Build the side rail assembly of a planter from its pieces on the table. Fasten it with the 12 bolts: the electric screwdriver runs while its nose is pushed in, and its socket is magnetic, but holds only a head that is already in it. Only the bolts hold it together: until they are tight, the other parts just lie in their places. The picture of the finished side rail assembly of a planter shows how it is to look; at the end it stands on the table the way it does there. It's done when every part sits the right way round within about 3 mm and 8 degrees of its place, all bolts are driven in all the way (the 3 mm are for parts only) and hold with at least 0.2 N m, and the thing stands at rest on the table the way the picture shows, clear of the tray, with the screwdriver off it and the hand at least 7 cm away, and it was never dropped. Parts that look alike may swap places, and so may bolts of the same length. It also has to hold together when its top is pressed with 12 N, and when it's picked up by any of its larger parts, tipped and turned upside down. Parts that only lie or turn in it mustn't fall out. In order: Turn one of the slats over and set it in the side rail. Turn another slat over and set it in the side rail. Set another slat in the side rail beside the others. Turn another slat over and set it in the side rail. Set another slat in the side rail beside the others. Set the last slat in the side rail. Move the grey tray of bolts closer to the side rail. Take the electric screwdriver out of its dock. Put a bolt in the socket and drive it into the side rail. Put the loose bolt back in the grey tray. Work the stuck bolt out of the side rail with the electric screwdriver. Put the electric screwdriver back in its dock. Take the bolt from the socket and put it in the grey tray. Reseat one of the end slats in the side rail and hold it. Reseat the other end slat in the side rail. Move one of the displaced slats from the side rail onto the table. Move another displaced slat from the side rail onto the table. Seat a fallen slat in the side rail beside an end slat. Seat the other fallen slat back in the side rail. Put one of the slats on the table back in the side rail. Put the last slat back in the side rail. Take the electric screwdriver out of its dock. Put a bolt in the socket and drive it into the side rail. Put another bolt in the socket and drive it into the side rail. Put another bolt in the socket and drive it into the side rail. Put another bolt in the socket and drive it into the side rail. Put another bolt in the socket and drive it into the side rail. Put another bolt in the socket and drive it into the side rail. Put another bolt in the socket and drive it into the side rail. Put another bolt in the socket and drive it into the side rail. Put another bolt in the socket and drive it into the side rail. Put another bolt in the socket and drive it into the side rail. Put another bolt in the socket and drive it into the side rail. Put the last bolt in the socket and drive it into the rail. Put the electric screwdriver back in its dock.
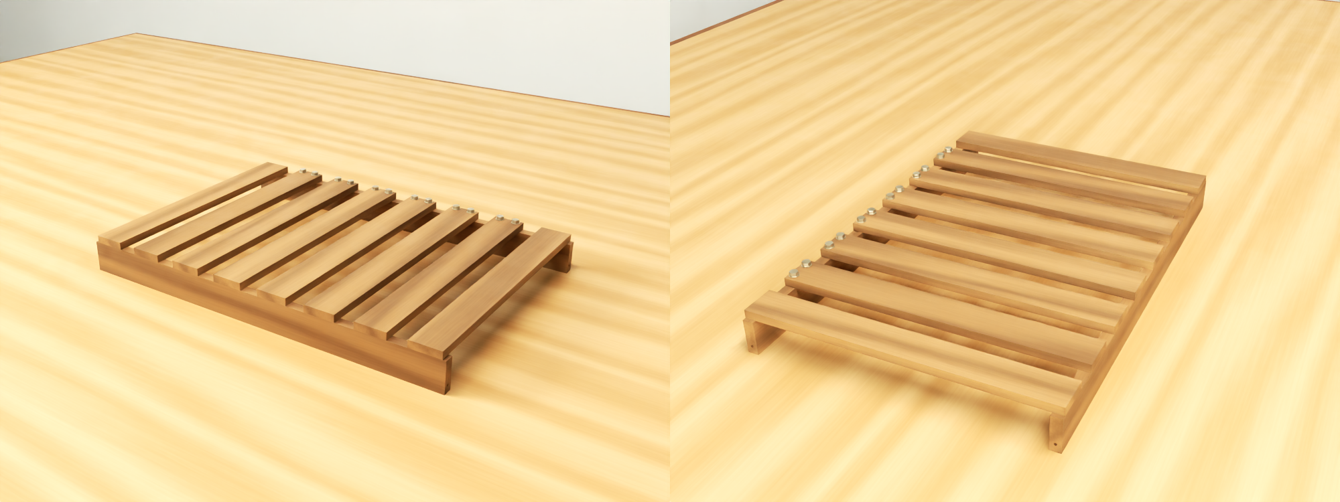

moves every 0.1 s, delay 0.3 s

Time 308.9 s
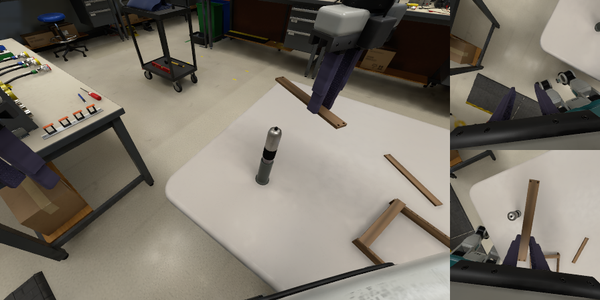C548 R552557329499600500593501538024e611503287 L419567289501600500600499496052e372514232 E487548

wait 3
R498500501 L499500499 B500500506
R493500503500499500500 L496500495500498500500 B500500518
R486500505500497500500 L490500489500496500500 B500500531
R480500506500495499500e484491510 L486500485500496500500 B500500542
R478500507501495500500 L486500484500496500500 B500500552
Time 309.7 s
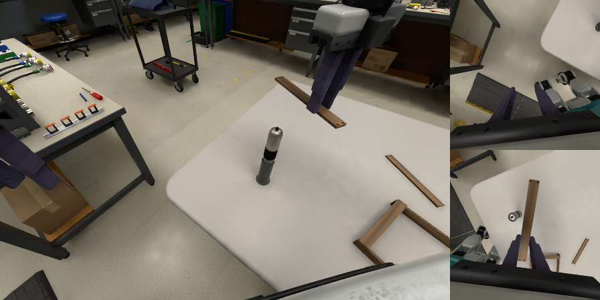C548 R551557329499600500592501539024e611503287 L419567288501600499600499497052e372514232 E487548

R479500506501495500500 L488500485500495500500 B500500561
R482500505500496500500 L490500487500495500500 B500500568
R484499504500496500500 L491500489500496500500 B500500572
R488499503 L493500491 B500500574
R492500502501498501500 L496500493499499500500 B500500575
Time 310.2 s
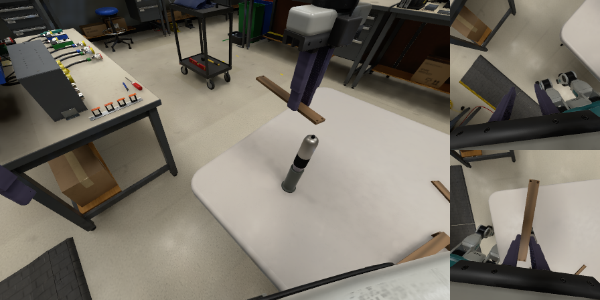C548 R539562339500600500587500549024e604504298 L412572282501600500600499509052e371521227 E487548

L498500497499499500500 B500500573
R501500500500500500500 L501500500 B500500569
R505500499500501500500 L503500504500501500500 B500500563
R509500498500502500500 L505500507500502500500 B500500554
R514500497500503500500 L508499510500503500500 B500500544
